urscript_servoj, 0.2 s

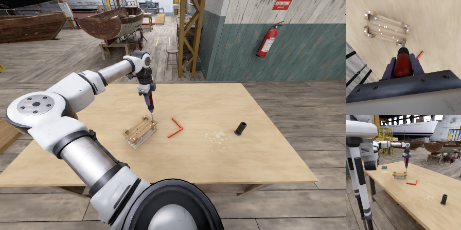R joints -62 110 91 92 70 88 -111, 761 132 266, 1 -1 -100, 99 -15 1, 36. Torso joints 647. Base. Head 0 46. Camera 251 0 679, 69 0 -72, 0 -100 0
servoj([-1.0818, 1.9143, 1.5889, 1.6088, 1.2275, 1.5355, -1.9373])
rq_move(171)
set_torso([0.647])
set_base([0.000, 0.000, 0.0000])
set_head([-0.0011, 0.8041])

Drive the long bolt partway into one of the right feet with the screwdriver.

servoj([-1.0779, 1.9122, 1.5923, 1.6039, 1.2273, 1.5378, -1.9354])
rq_move(255)
